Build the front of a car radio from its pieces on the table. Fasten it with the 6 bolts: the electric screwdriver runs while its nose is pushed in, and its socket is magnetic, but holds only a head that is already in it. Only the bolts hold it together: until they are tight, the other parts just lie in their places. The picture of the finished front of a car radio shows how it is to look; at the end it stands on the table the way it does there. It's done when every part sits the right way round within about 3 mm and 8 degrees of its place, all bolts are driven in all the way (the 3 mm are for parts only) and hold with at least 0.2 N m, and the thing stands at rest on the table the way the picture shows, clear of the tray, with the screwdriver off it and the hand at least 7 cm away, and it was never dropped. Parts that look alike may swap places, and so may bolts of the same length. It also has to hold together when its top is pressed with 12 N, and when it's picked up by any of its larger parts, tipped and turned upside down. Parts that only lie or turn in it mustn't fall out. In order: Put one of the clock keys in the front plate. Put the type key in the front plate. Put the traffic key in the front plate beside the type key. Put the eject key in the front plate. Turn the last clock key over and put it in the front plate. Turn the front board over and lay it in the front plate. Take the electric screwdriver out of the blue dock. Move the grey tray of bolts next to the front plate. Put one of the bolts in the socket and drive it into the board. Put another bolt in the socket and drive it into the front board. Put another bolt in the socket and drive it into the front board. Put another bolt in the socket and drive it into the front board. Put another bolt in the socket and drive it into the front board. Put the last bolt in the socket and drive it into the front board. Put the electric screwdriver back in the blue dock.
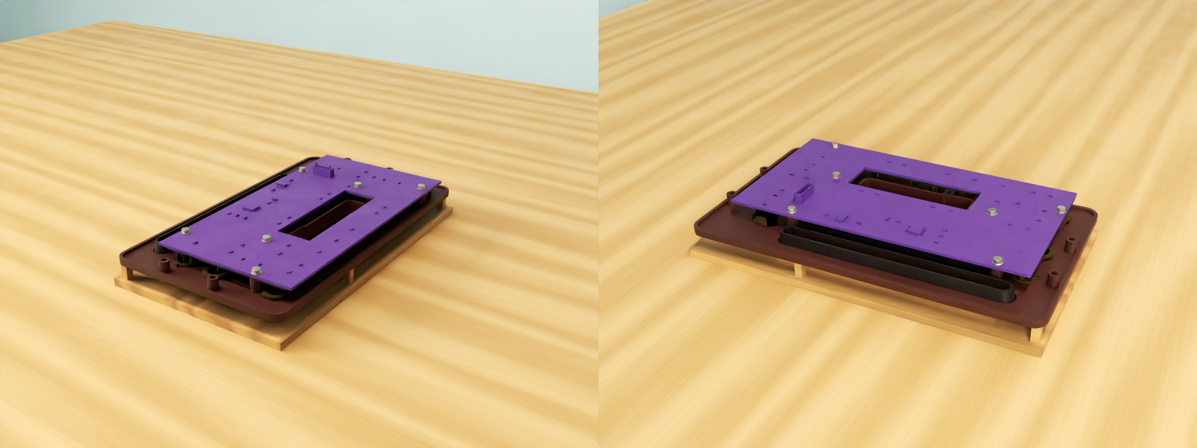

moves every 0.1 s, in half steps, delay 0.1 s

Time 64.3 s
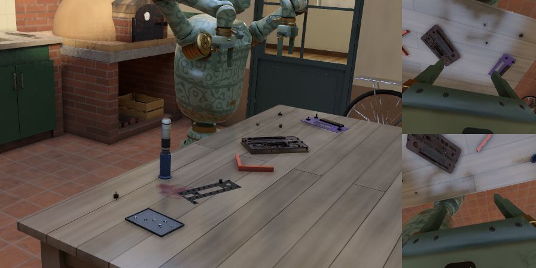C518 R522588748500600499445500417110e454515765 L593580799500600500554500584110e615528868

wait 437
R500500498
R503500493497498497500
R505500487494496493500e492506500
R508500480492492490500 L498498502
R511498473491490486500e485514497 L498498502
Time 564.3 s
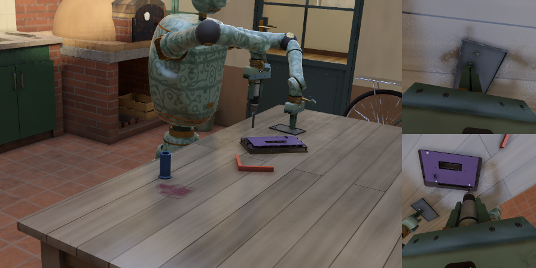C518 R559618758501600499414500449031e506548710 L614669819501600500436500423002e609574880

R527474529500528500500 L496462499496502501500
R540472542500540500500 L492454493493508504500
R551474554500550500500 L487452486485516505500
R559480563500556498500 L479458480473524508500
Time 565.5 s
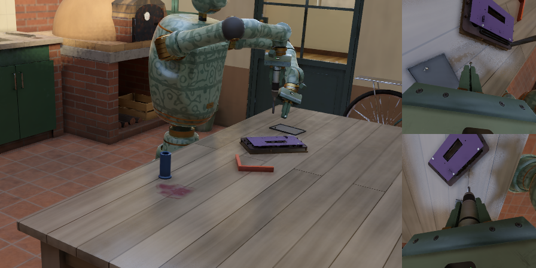C518 R583609784500600499404500527031e530547736 L598651802473573437407464498002e603583903

L466484466438530489500
L466482466440526486500
L466484464441522484500
L466488464444516486500
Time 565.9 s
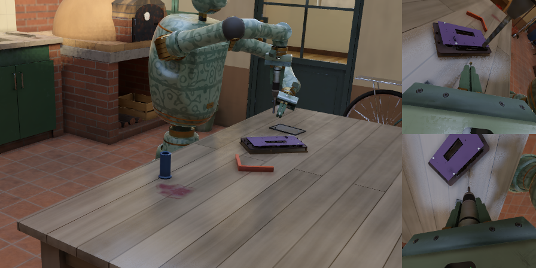C518 R584609784500600499404500526031e530547736 L592648796465547419406478528002e599595907

L470492466452512488500
L472498467465508489500
L477502470476504493500
L484506475
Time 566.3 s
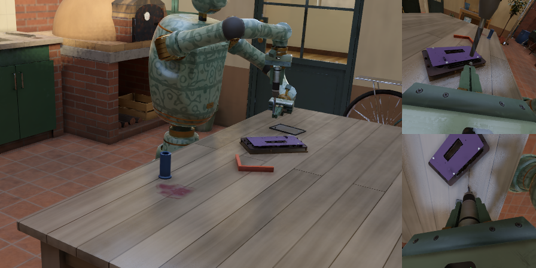C518 R584609784500600499404500526031e530547736 L586647788461523411408498540002e593611905

L488506482
L494504489500500500500
L497502495
L499500496
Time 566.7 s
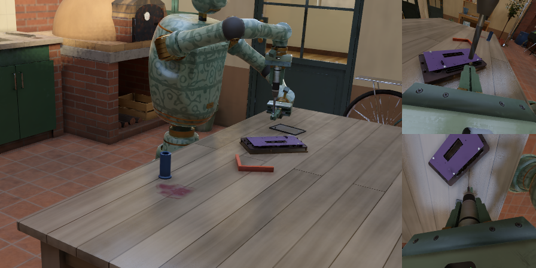C518 R584609784500600499404500526031e530547736 L584648785461521410408500540002e591615902

hold
L498500500
hold
hold
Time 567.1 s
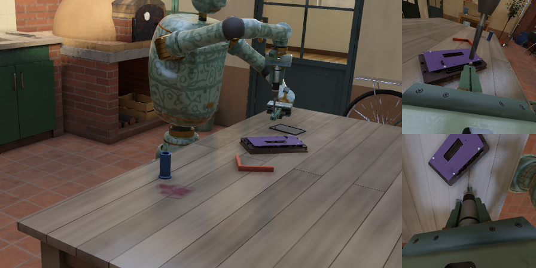C518 R584609784500600499404500526031e530547736 L584648784461521410408500540002e591615901

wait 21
L500496498
L499494496
L499490496
L499490496
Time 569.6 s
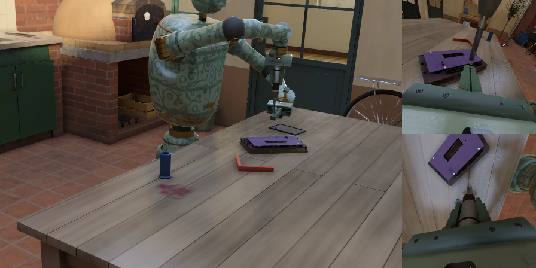C518 R584609783500600499404500526031e530547736 L584647784461521410408499540002e592615901

R498496500500498500500 L500492498
R498498500500494500500 L498492500
R498498500500474500500
R498498500500450500500 L500496500498500500500
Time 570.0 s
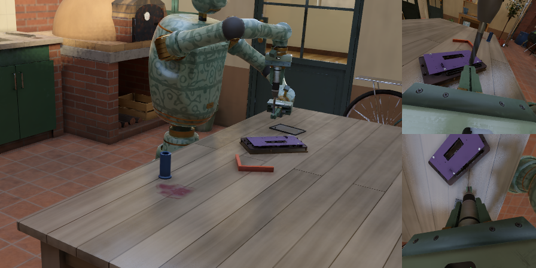C518 R583609784499600499402500521031e530547736 L584646783461521410408500540002e592614901

R498496500500432498500
R498496500500424500500
R498496500500422500500 L498498500
R498498500498422500500
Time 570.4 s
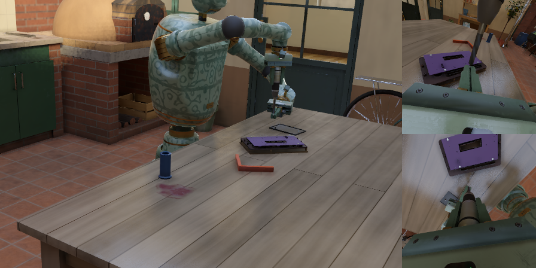C518 R583609783500600499405500469031e529546736 L584646783461520410408500540002e592615901

R498498500500422500500
R498496500500420500500 L498498500
R498496500500420500500
R498498500500422500500
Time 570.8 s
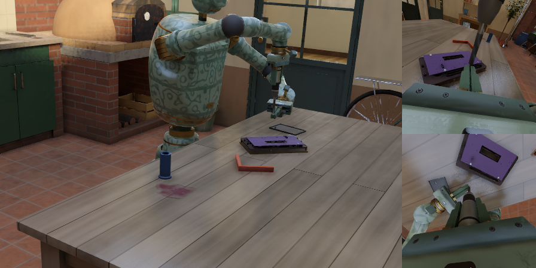C518 R583609783501600500446500416031e529545736 L584645783461520410408500540001e592614901

R498498502500434500500 L498498500502500500500
R498496502498452500500
R498496502500474500500
R498498500502490500500
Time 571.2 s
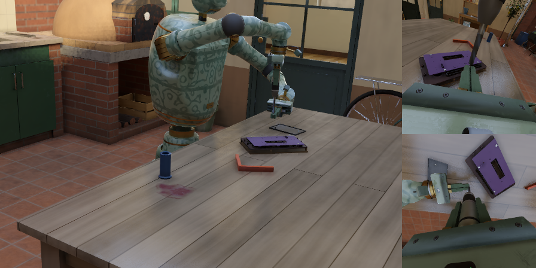C518 R583609783501600499481499402031e529544737 L584645783461521410408499540001e593614901

L500500500
L500502500
hold
L498500500
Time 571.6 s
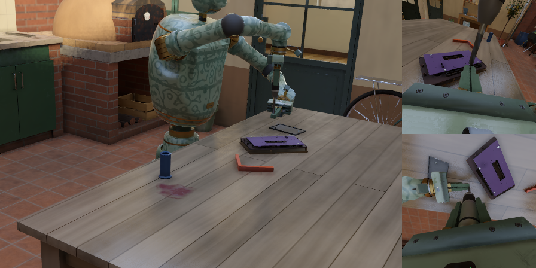C518 R583609783501600500482500402031e529544736 L584646783461521410408499540002e592614901

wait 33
L498498500
L498496500500500500515
L498496500498500500510
hold
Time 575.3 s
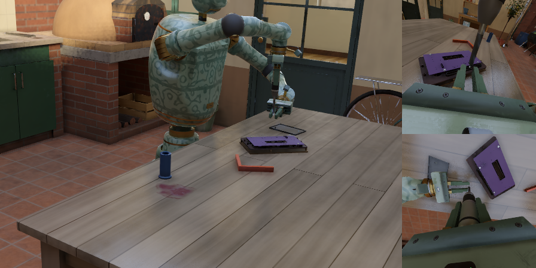C518 R583609783501600500482500402031e529544736 L584645783461521410408499540017e592614901

hold
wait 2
R500496500
R500492500 L500500502
R498488498 L501502506
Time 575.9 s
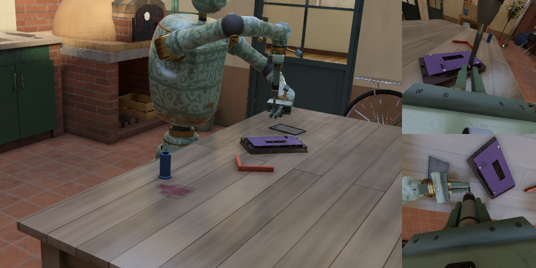C518 R583609783501600500482500402031e529544736 L584645783461520410408499540012e592614901

R495486495500504500500 L504504507502502498500
R489486486500508500500 L502504502503504497500
R481490469500516500500 L497506484505506495500
R473498451500524500500 L490508465508510492500
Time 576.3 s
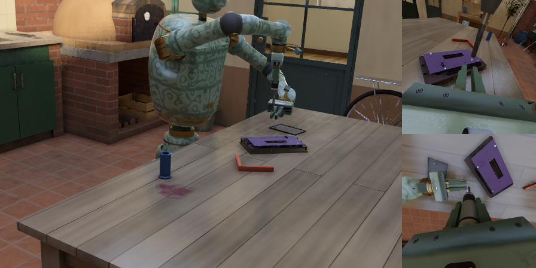C518 R582606781501600500477500403031e528543735 L584646784459522411409500542012e593614901

R464506436500530500500 L486508444512514491500
R460512429500536500500 L482506428516518488500
R458514427500538502500 L480506425516520488500
R458514427498538502500 L480508425516518488500e525468396
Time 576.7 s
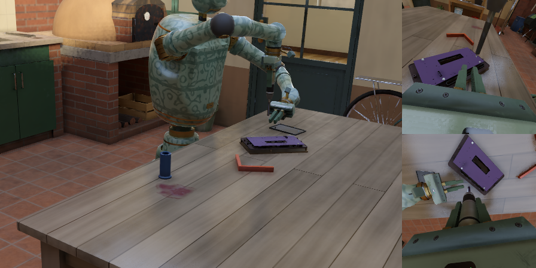C518 R574608766501600500454501411031e519543724 L581648770451534420415502553012e598611886

R458514427498538500500 L480508425515518486500
R456514428500536500500 L482506426515520486500
R456512428500536500500 L481504424516520488500
R458514431500536500500 L480506427514518489500
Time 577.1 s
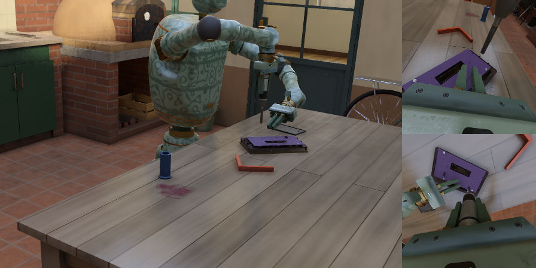C518 R565612750501600499431500428031e507546712 L577650753443547433424502565012e602605863

R463518441500532500500 L478512437512516491500
R469524453500524502500 L481516449510514492500
R481530471498516502500 L484520465507508494500
R493530485498508500500 L487522478503504497500
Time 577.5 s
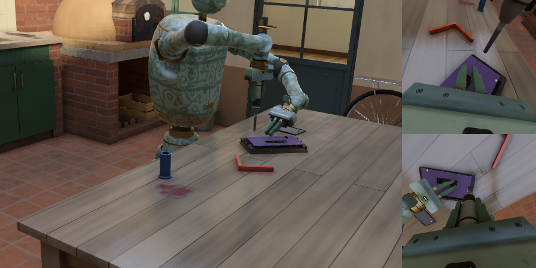C518 R558619737500600499416500446031e495550704 L573654739438556445433500574012e594601837

R497526497 L492518490
R500520502 L495512495
R500510502
R500504502 L498500500
